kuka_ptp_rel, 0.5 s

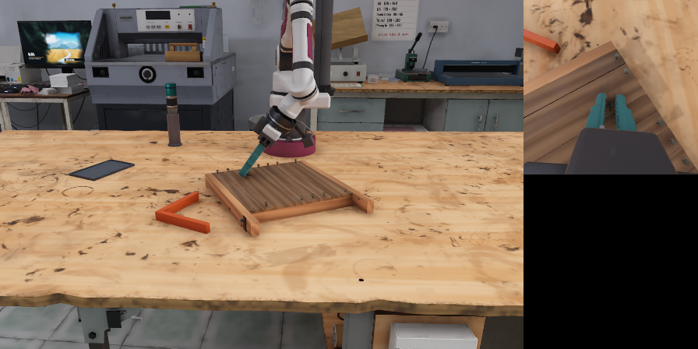R joints -3 43 113 -65 53 132, 343 -115 47, -10 -56 -82, -99 17 0, 12. Camera 1349 -32 384, -94 -4 -33, -4 100 -1

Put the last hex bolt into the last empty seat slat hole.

PTP_REL {A1 9.11, A2 -7.24, A3 2.81, A4 18.92, A5 -12.18, A6 -19.16}
